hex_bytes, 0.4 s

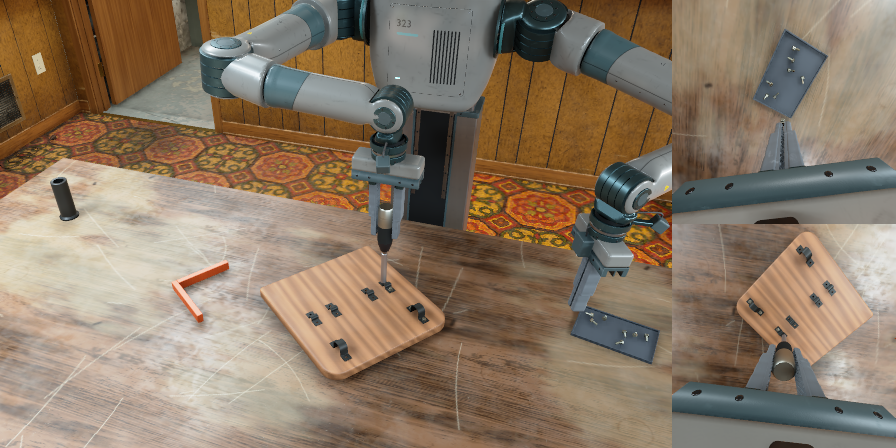R 90 693 980, 0 100 1, -94 0 33, 32. L 454 786 861, -8 100 0, 8 1 -100, 3. Base. Camera 857, -1 57 82, 100 1 0

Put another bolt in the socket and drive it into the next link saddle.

7FE7F6819800800800D4065777B7E6865A26240FF2800800800
